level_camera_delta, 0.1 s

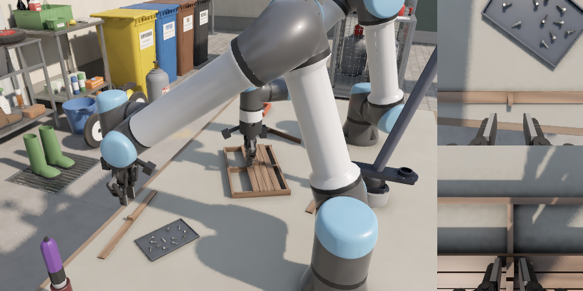R 96 639 1108, -1 100 0, -7 0 100, 20. L -266 600 846, 0 100 0, -29 0 -96, 30. Camera 1454, -1 47 88, 100 2 0

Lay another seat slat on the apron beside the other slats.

R500500500 L500506500500500500494
